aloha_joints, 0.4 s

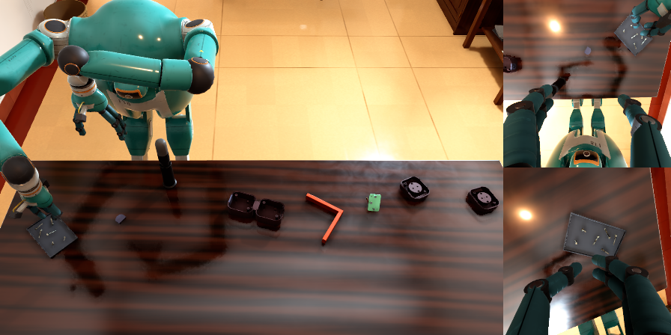R joints 109 51 -87 70 -79 87 -25, 591 -194 880, -9 -6 -99, -40 -91 9, 14, tips 0 -16 145, 12 15 146, -12 15 147. L joints 123 36 -61 88 -75 107 -12, 445 -20 1082, 1 1 -100, -8 -100 -1, 99, tips 0 56 151, 12 -60 151, -12 -60 151. Torso joints 420. Base. Camera 1280 390 1935, -64 1 -77, 1 100 1
[2.154, 0.630, -1.072, 1.542, -1.315, 1.867, -0.203, 0.78, 0.000, 0.056, 0.151, 0.012, -0.060, 0.151, -0.012, -0.060, 0.151, 1.901, 0.889, -1.512, 1.222, -1.383, 1.522, -0.428, 0.11, 0.000, -0.016, 0.145, 0.012, 0.015, 0.146, -0.012, 0.015, 0.147, 0.420, 0.000, 0.000, 0.000]

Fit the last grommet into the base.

[2.180, 0.642, -1.242, 1.526, -1.323, 1.732, -0.415, 0.67, 0.000, 0.048, 0.150, 0.012, -0.052, 0.150, -0.012, -0.052, 0.150, 1.917, 1.209, -1.492, 1.652, -1.379, 1.471, -0.089, 0.11, 0.000, -0.016, 0.145, 0.012, 0.015, 0.146, -0.012, 0.015, 0.147, 0.416, 0.000, 0.000, 0.000]
